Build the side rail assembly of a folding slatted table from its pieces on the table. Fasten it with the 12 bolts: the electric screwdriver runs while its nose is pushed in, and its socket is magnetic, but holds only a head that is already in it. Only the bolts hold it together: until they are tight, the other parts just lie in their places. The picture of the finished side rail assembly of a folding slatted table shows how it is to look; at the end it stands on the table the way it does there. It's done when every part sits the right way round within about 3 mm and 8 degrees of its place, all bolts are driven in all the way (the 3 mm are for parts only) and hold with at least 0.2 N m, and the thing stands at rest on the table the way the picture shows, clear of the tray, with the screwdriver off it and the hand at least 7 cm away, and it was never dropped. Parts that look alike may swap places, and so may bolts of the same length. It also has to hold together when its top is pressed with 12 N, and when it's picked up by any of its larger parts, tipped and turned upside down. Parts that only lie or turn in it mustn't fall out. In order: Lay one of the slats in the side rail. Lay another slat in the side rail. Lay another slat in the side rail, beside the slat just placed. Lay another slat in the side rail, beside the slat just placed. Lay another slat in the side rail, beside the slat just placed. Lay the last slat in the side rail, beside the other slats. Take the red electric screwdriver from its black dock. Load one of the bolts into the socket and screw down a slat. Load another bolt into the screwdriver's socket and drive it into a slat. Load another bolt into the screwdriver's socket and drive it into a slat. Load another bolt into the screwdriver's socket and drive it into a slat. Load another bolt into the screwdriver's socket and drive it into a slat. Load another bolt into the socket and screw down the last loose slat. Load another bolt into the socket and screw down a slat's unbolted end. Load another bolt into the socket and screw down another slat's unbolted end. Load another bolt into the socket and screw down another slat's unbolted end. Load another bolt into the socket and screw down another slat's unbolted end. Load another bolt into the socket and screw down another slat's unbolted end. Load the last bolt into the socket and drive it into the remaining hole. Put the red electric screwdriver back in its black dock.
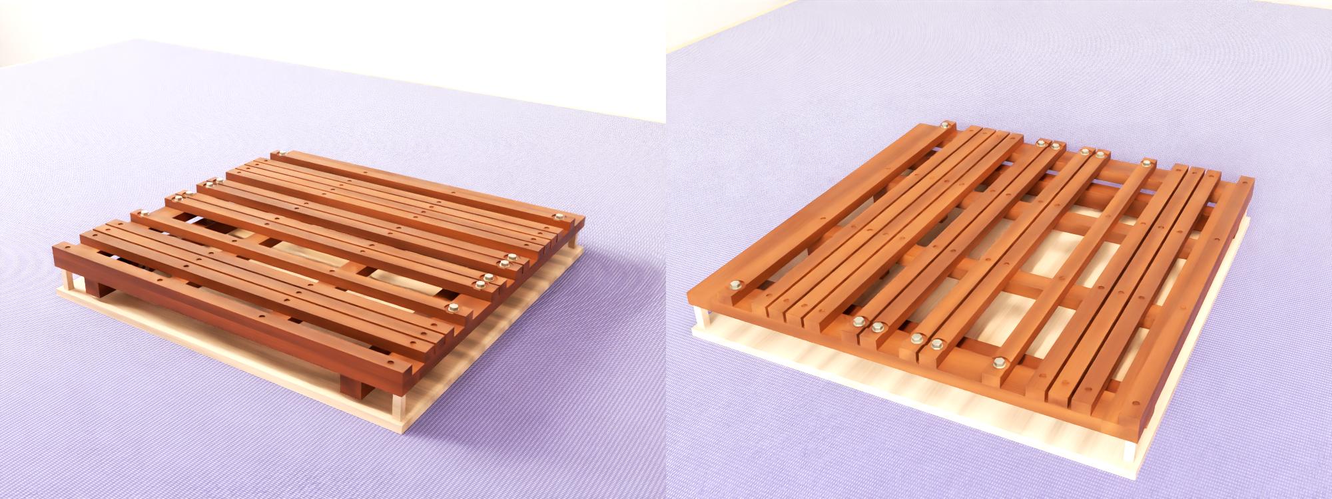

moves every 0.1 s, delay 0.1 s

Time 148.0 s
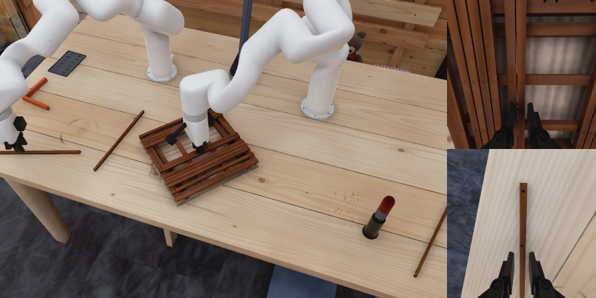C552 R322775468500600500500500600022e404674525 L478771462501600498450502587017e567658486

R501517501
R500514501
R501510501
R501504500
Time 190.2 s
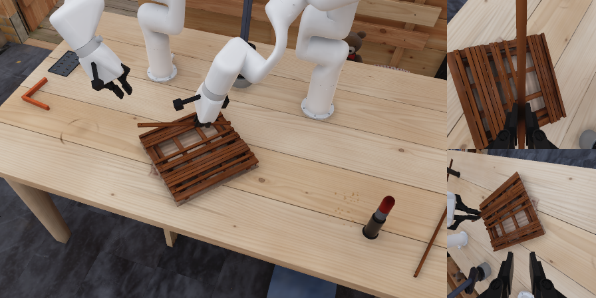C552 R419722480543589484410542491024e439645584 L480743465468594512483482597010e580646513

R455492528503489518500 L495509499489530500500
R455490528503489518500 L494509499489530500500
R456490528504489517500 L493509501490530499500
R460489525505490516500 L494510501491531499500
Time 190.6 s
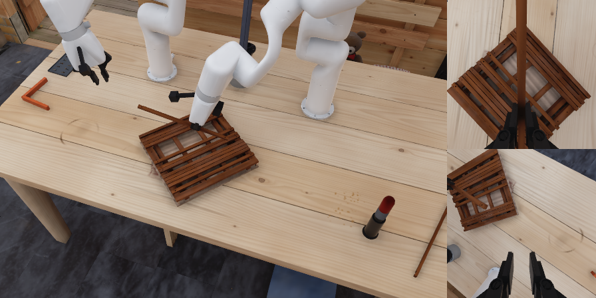C552 R400718492521597492404519477024e441646588 L477746465473596509528499596010e577647508

R466490522505492514500 L494509501491531500500
R476493516504494510500 L494510501491531499500
R485495510502496506500 L494510502492531499500
R494499504 L494509500492531499500e495506483
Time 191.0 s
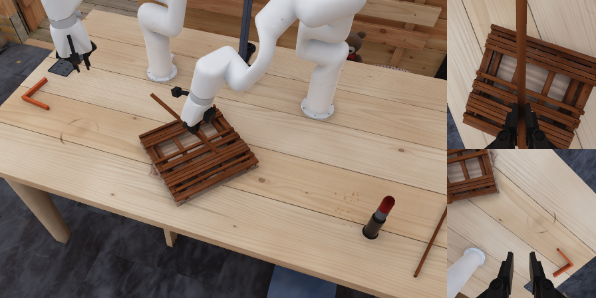C552 R385714502503600499406502466024e443647591 L474751465478597508569509572010e574649503

L494510500493531499500
R500501500501500501500 L494511500493531498500
R500500500 L494510501493530498500
L494511502494531498500
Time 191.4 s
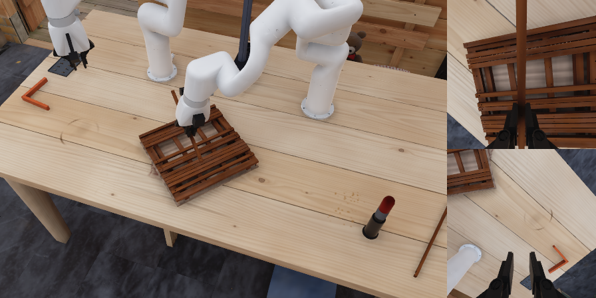C552 R384714503500600500406500465024e444647591 L472755465484598506594514531010e572652496

L494511501495532498500
L494512500495532498500
L493512500495532498500
L493512501496532497500
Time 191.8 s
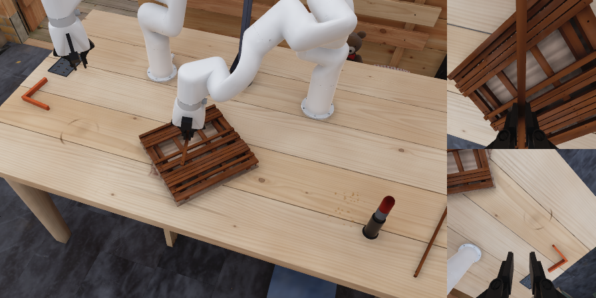C552 R384714503500600500406500465024e444647591 L469760465489599504598511484010e568655489

L494511500496531497500
L494512500496532497500
L494512500497531497500
L494511500498529497500
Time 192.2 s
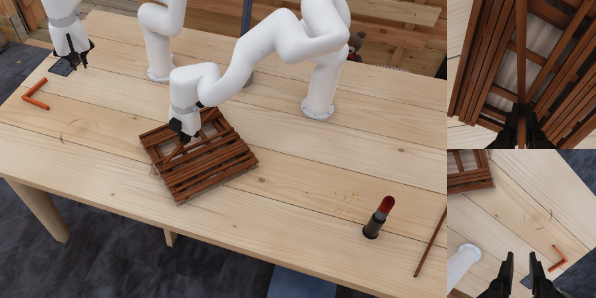C552 R384714503500600500406500465024e444647591 L466765465495600502579505439010e564660483

L494509501498524498500
L496506500499516499500
L498504500499510499500
L499502499
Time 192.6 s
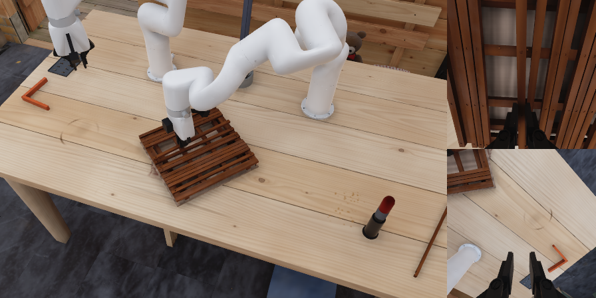C552 R384714503500600500406500465024e444647591 L464769466499600500553501415010e561665479

L500501501500501500500
hold
hold
hold
